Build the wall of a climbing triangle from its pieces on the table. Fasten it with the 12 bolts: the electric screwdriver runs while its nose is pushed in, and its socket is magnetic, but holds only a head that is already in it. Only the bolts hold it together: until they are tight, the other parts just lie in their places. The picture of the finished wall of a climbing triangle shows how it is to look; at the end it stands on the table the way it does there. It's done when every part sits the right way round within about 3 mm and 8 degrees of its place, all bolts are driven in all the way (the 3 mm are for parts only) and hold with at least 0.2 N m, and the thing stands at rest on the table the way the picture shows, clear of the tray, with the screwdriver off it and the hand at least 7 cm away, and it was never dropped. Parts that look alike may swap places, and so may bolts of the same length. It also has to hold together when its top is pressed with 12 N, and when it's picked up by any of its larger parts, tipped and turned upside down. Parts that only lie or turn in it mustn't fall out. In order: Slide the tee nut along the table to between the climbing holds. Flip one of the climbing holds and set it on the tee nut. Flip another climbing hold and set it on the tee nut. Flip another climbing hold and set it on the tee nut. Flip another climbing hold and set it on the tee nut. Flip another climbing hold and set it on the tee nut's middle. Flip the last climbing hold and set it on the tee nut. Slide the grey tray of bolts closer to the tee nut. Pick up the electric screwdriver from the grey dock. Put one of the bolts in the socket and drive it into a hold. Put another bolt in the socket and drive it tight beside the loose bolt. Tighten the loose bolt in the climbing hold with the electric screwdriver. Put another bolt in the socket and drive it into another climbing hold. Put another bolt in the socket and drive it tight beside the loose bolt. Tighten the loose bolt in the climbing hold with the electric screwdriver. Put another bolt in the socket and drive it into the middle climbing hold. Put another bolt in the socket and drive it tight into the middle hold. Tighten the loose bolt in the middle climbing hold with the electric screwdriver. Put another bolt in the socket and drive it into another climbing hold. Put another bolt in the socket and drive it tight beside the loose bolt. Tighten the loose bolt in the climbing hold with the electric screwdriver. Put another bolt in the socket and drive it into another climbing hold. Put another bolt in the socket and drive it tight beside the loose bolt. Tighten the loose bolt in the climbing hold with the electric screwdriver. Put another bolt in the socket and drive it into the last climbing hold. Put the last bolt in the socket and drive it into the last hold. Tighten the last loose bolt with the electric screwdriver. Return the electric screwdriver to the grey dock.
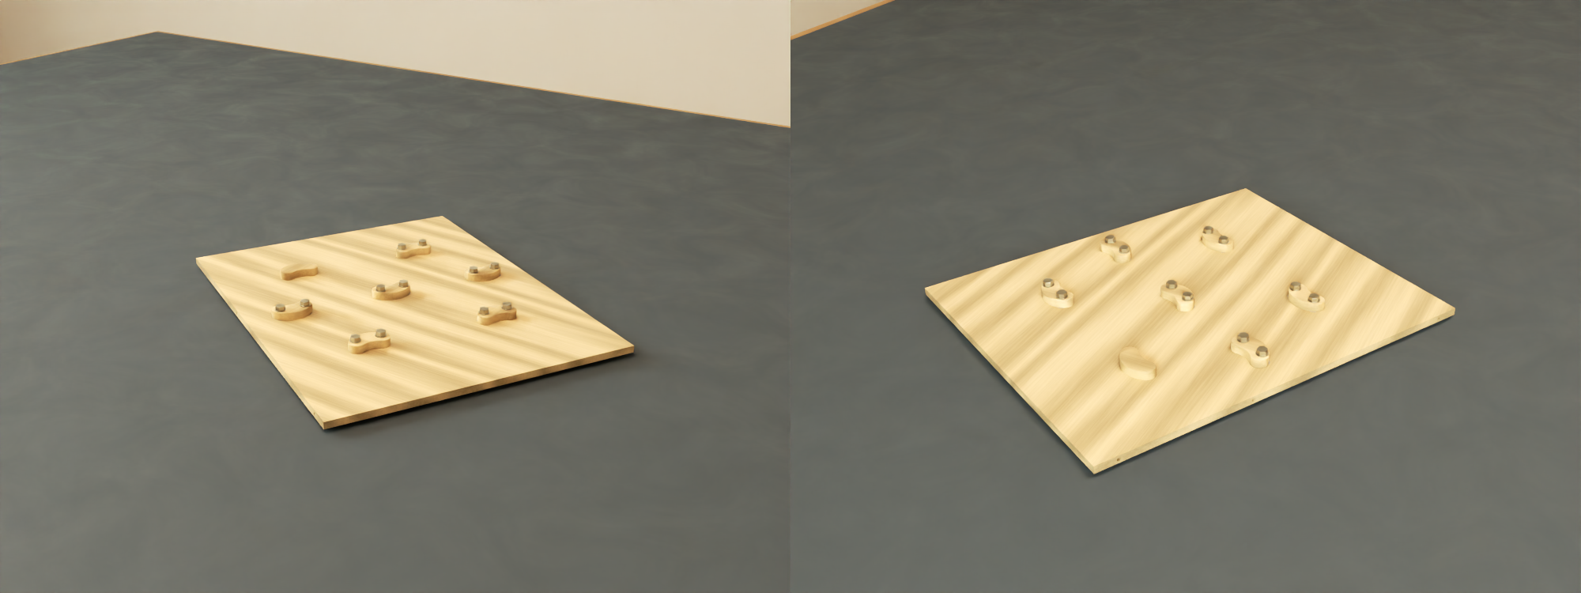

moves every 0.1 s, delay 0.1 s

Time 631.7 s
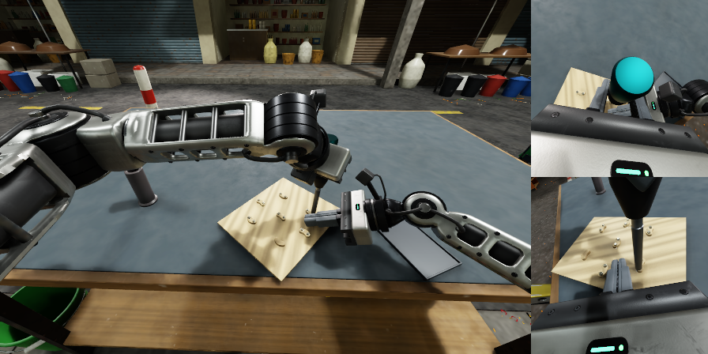C537 R521592330415545527529499596001e613570259 L529563339543570557579500439035e434534309

hold
hold
hold
L500505501
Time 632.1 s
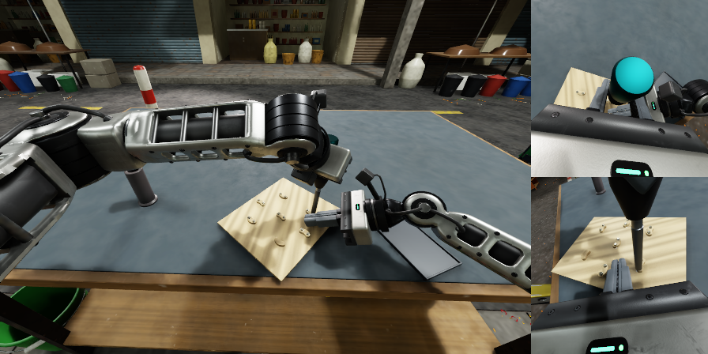C537 R521592330415545527529499596001e613570259 L529564339543570557580500439035e434534309

hold
hold
hold
hold
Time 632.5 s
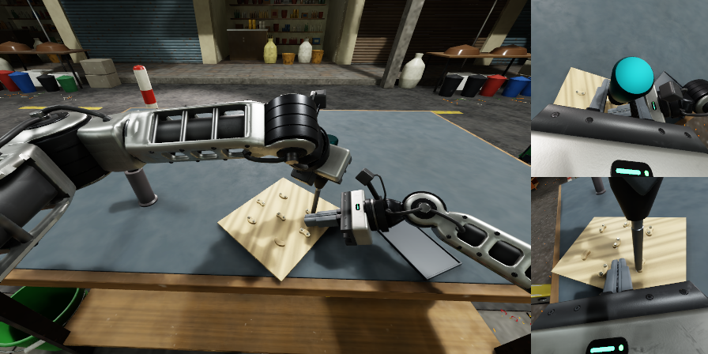C537 R521592330415545527529499596001e613570259 L529564339543570557579500439035e434534309

hold
hold
L501505501
hold
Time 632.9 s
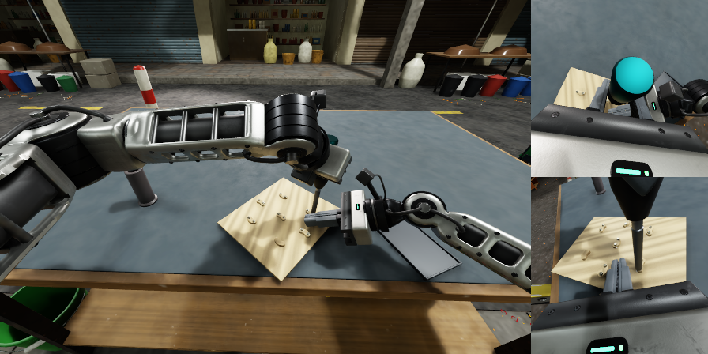C537 R521592330415545527529499596001e613570259 L529564339543570557579500439035e434534309

hold
hold
L500505500
hold
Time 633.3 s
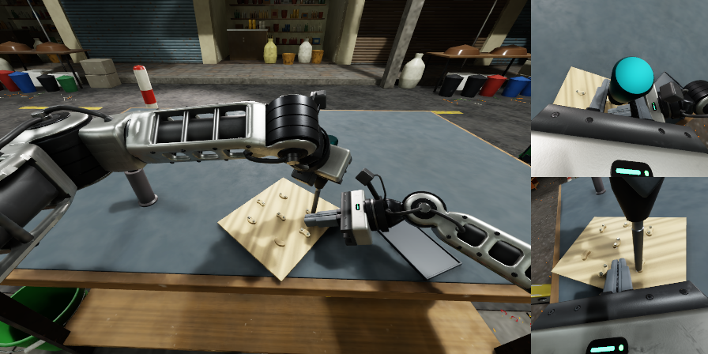C537 R521592330415545527529499596001e613570259 L529564339542570557580500440035e434534309

hold
hold
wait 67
L500503501
L500501501
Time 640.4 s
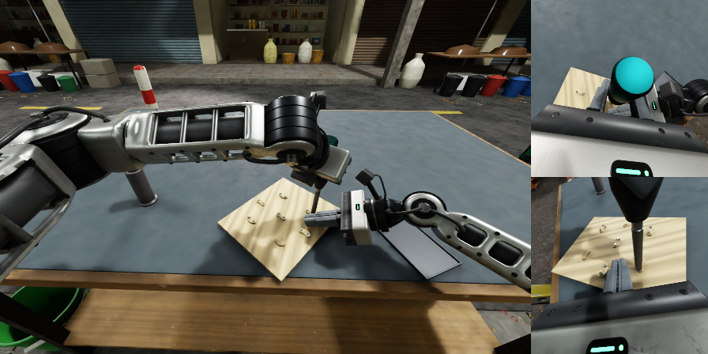C537 R521592330415545527529499596001e613570259 L529564339543570557579500439035e434534309

L500498501
L500494500
R501502499 L500487500
R501499499499500499540 L497478500500499500500
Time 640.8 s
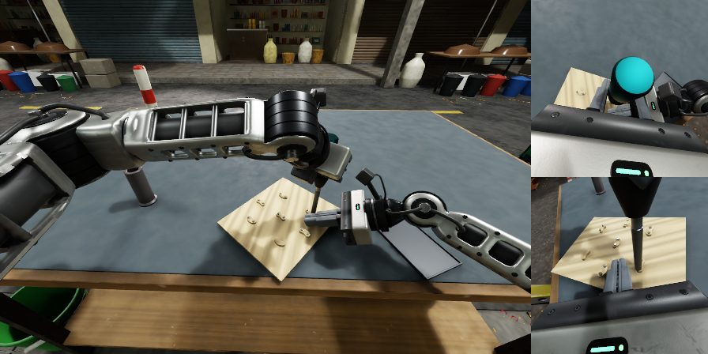C537 R521592330415545527529500596001e613570259 L529562339543571556580500439035e434533309

R503491499 L482479503499496501500
R507482499 L464482506498492501500
R514472497 L453484506497490501500e469495494
R523465498 L451485505497489501500
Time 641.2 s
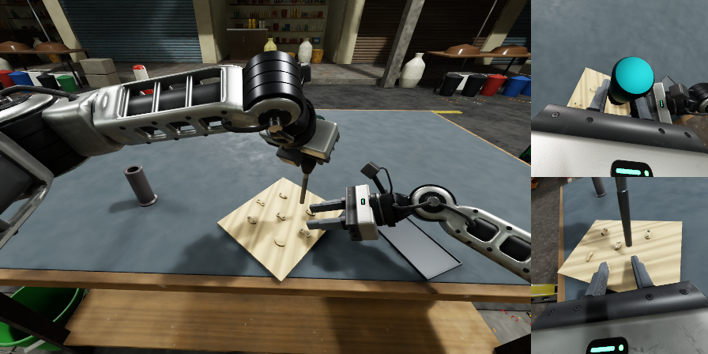C537 R523587329415546526529500596040e614568259 L519554341538572558584499446035e429528308

R527461498 L450488507498489501500
R527461499 L450489508498489501500
R525463500 L450488508498489501500
R523466500 L450487508499488501500
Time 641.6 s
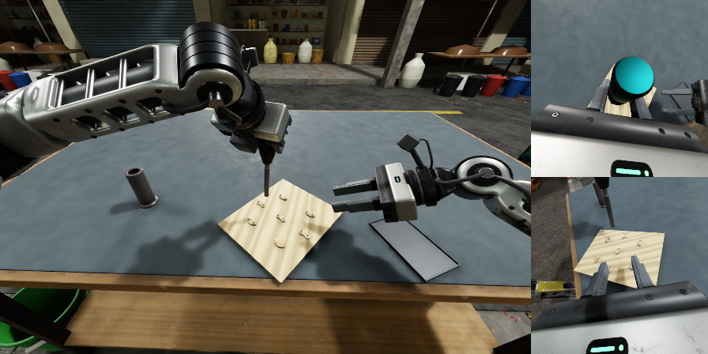C538 R537571326415546527530500595040e621559252 L500549341528575560591499459035e416527302

R517474500 L450486508500488501500
R511483500 L450487508499489501500
R505492500 L451487507499489501500
L451486506500489501500
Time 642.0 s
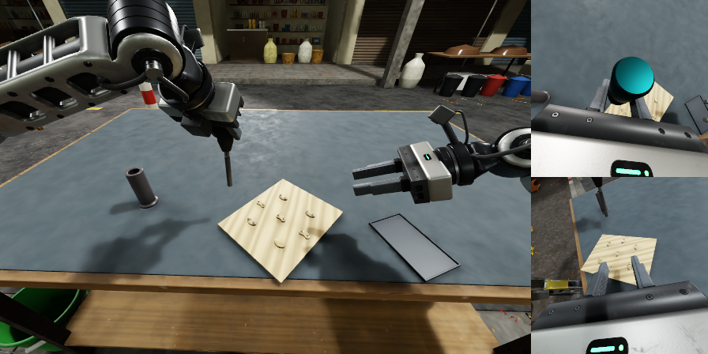C538 R543561326415546527530500595040e623554250 L478544344517576563597499475035e404525295

L452486505501489501500
L451487506501489501500
L451487507501488500500
L451488507502488500500
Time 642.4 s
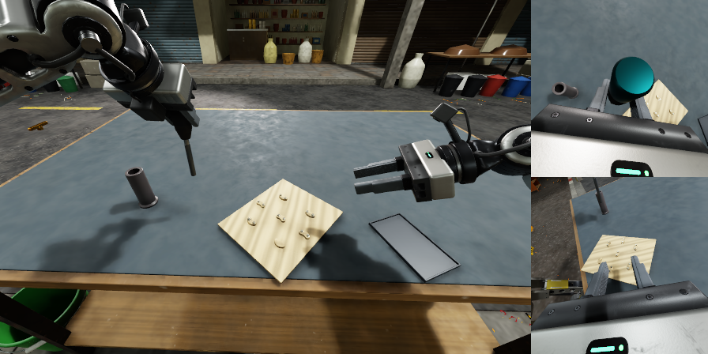C538 R544561326415546527530500595040e623554250 L457538347505575566600500491035e393524286

L452487506502489500500
L452486505502489500500
L451486506503489500500
L451488506503489501500
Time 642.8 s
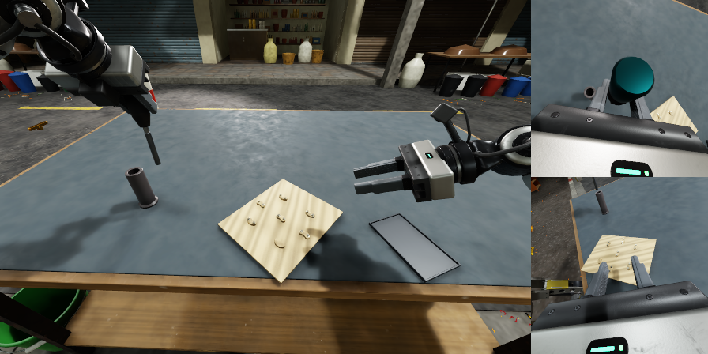C538 R544561326415546527530500595040e623554250 L436533349495573568600500508035e386524278

L458496506502491500500
L468506505502493500500
L482514504502496500500
L494518501
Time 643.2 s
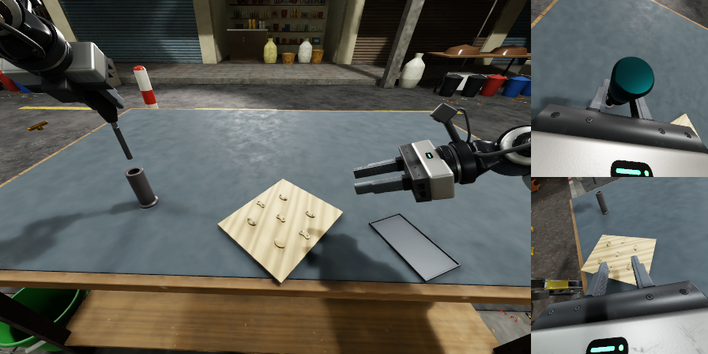C538 R543561326415546527530500595040e623554250 L420533352486571569598500520035e381526271

L500515500
L500510499
hold
hold
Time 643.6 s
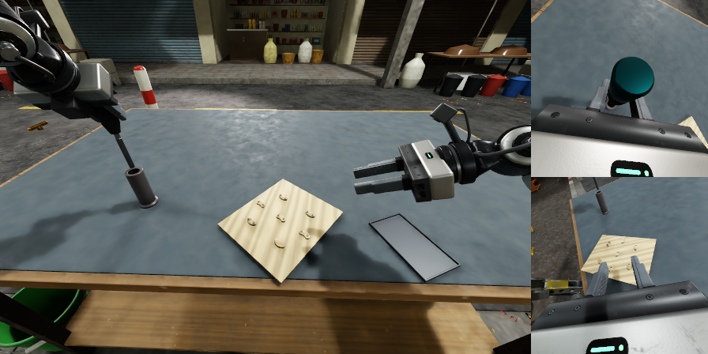C538 R543561326415546527530500595040e623554250 L419539352486571569598500521035e379529268

L501499499
hold
hold
L500499500
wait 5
L500500500
L500502500
L500505499
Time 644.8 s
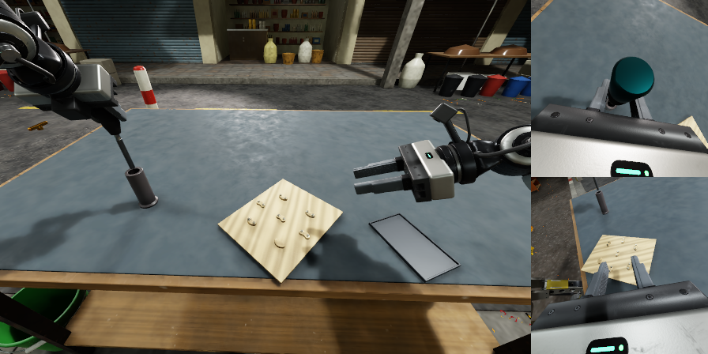C538 R543561326415546527530500595040e623554250 L419539352486571569598499521035e379529268

L500509499
L500515499
L500521499
L500524499
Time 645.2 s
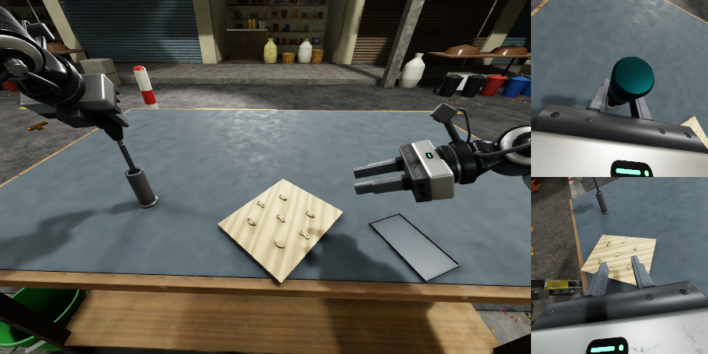C538 R543561326415546527530500595040e623554250 L419543352486571569598499521035e378530267

L500525499
L501523499
L501520499
L500517500
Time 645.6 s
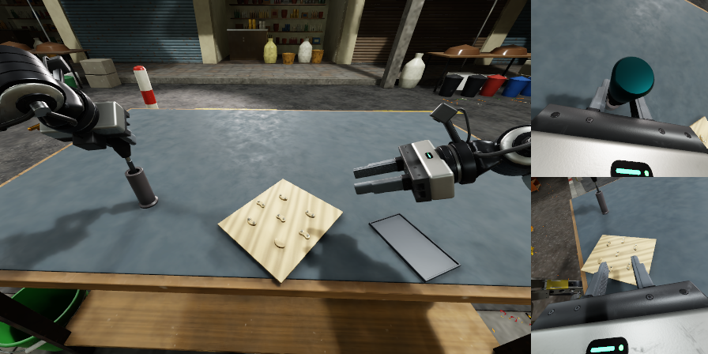C538 R543561326415546527530500595040e623554250 L419554352486571569598499521035e377533265

L499515500
L500513500
L501509499
L501504499
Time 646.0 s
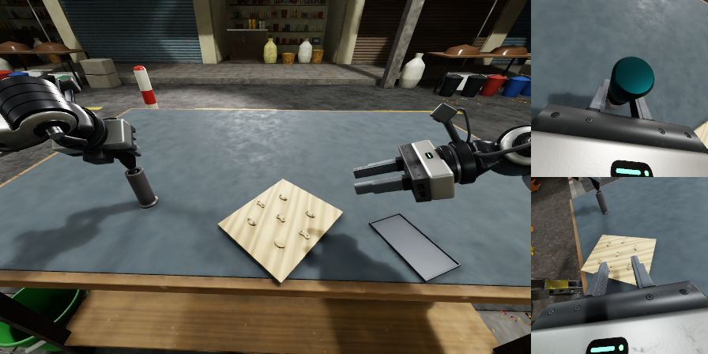C538 R543561326415546527530500595040e623554250 L419561352486571569598499521035e377535263

hold
hold
L500499500
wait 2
L500501500
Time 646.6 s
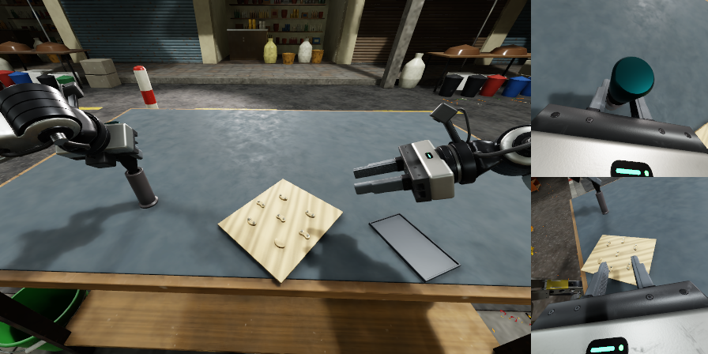C538 R543561326415546527530500595040e623554250 L419563352486571569598499521035e377535263

L500503500
L500505500
L500504499
L500504499
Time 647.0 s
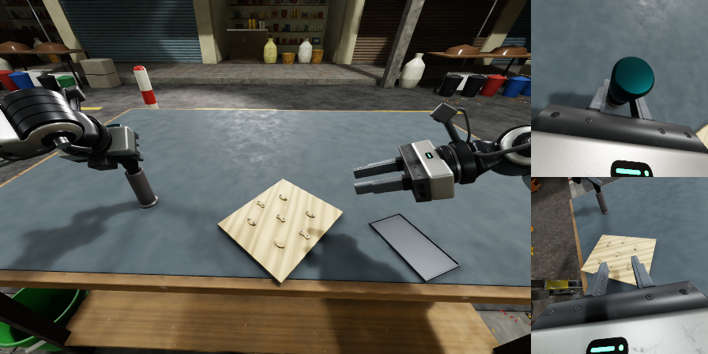C538 R543561326415546527530500595040e623554250 L419564352486571569598499521035e377536263

L500504499
L500505500
L499505501
L500499500
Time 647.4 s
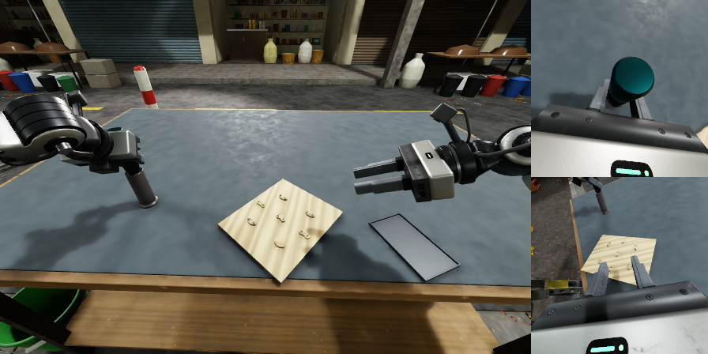C537 R543561326415546527530500595040e623554250 L419566352486571569598499521035e376536263

hold
hold
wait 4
L499499501500500500536
hold
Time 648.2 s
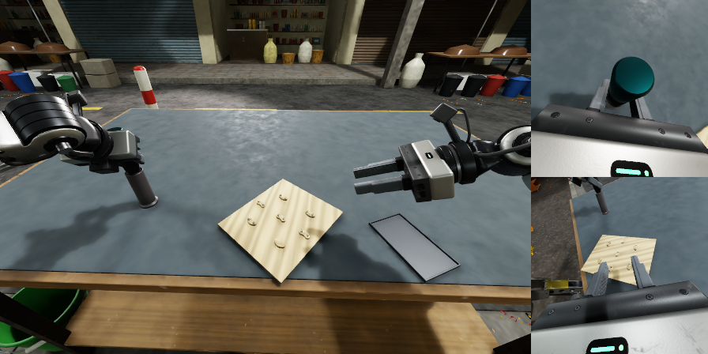C538 R543561326415546527530500595040e623554250 L419566351486571569598499521035e376536263

hold
hold
hold
hold
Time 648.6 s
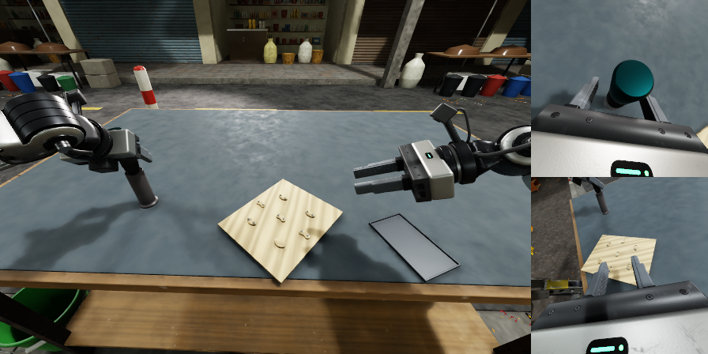C538 R543561326415546527530500595040e623554250 L419566352486571569598499521071e376536263

L501501499
L501500495
L502498489
L504495480
L505494474
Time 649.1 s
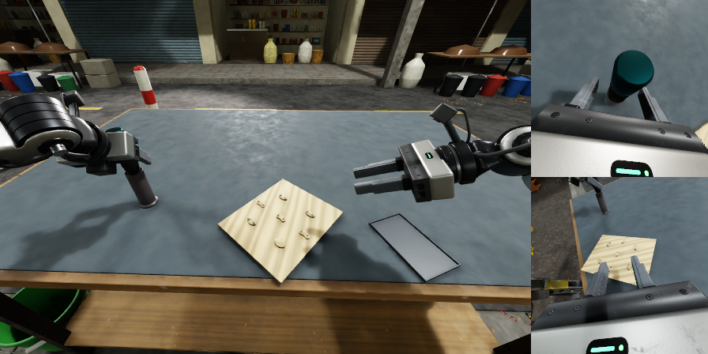C538 R543561326415546527530500595040e623554250 L420565348486571569598500521071e376536262

L507494471
L507494471
L507493472
L505494476
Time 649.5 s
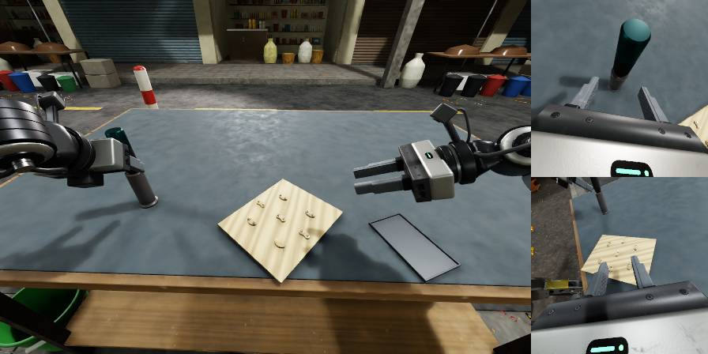C538 R543561326415546527530500595040e623554250 L423562336486571569598499521071e374535256

L504497483
L502499491
hold
L500500499
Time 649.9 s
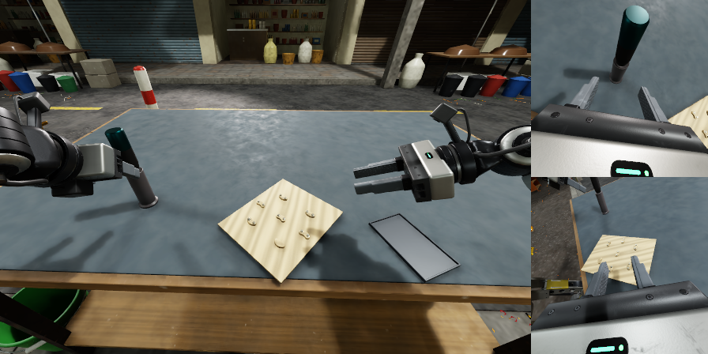C537 R543561326415546527530500595040e623554250 L424561330486571569598499521071e373534252

hold
hold
hold
hold
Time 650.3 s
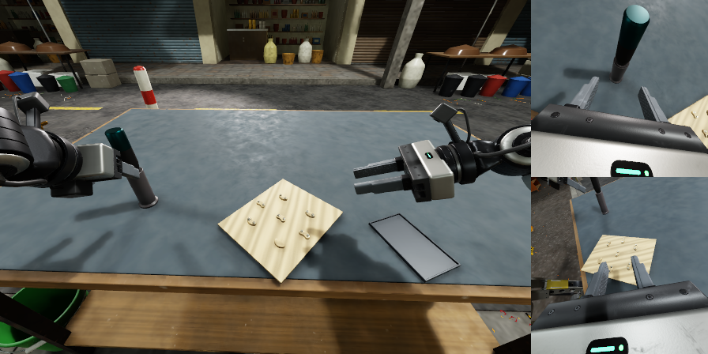C538 R543561326415546527530500595040e623554250 L424561330486571569598499521071e372534252

hold
hold
hold
hold
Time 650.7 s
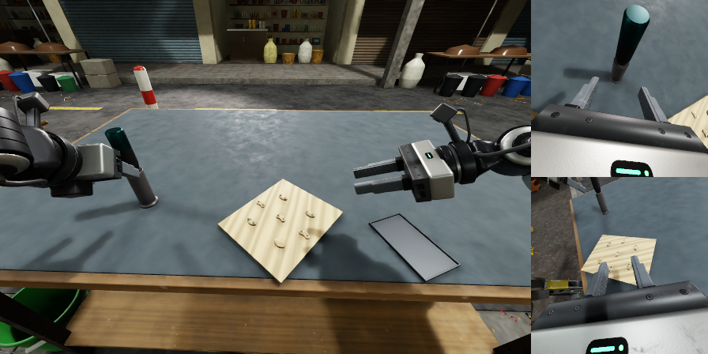C538 R543561326415546527530500595040e623554250 L424561330486571569598499521071e372534252

done
